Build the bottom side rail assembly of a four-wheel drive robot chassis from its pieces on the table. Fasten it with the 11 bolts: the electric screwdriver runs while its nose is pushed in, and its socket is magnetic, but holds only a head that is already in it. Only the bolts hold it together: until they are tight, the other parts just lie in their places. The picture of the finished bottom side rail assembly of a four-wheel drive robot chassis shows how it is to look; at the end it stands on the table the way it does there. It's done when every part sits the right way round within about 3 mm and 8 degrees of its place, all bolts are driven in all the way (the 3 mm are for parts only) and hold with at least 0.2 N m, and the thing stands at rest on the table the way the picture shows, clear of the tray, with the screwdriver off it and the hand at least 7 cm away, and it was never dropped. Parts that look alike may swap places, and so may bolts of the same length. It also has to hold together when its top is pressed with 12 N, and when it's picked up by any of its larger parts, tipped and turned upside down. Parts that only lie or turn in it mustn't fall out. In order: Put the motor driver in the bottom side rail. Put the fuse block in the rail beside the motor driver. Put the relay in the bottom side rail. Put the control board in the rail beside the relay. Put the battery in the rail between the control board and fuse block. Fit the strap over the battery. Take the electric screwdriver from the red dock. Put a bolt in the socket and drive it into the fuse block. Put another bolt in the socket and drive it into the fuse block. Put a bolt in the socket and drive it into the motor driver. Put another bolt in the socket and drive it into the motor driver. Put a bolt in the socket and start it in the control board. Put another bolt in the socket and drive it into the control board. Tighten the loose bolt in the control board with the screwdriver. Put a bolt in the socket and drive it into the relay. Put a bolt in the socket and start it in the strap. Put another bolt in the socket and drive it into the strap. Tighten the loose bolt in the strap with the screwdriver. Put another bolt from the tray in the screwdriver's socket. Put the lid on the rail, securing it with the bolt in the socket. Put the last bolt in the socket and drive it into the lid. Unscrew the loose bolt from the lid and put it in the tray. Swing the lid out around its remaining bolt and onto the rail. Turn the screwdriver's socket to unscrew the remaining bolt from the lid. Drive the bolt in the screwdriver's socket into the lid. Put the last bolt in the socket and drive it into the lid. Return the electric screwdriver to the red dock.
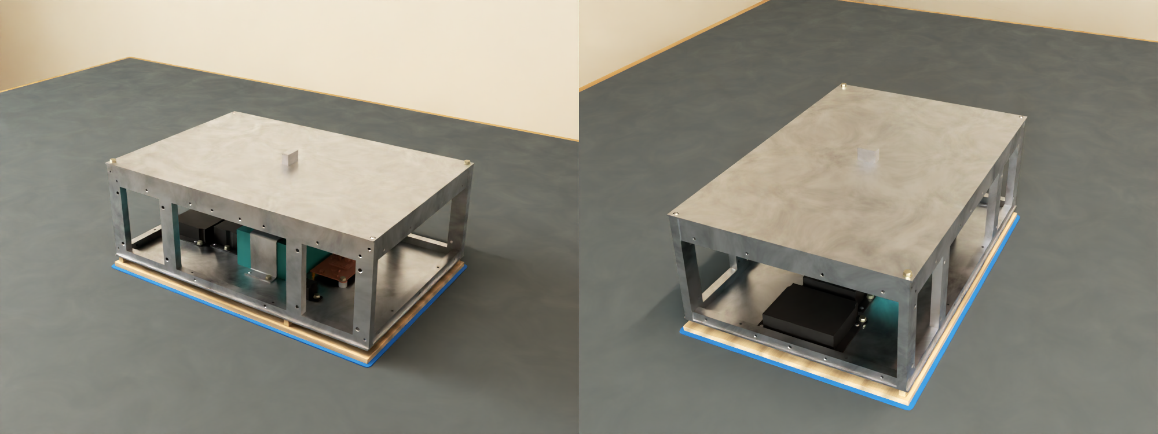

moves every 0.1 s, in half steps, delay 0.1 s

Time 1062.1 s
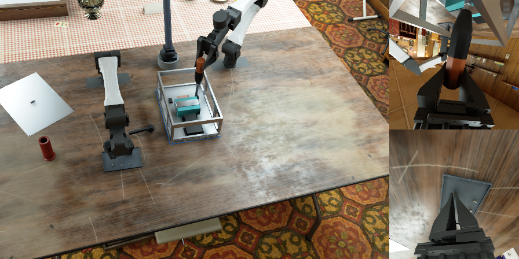C551 R464825476499600502558502419006 L531780556451530418586500449034

L512548522520502488500
L504520511510500494500
L498498504501500498500
R501498498 L496478496494500504500
